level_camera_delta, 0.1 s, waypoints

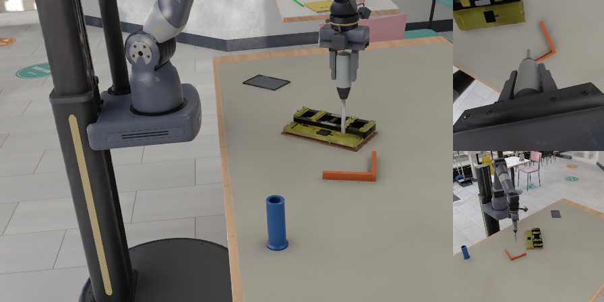R 250 513 1412, 0 100 0, 89 0 -46, 38. Base. Camera 763, -4 44 90, 100 8 0

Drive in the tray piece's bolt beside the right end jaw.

R529516541501499500462 B500500500
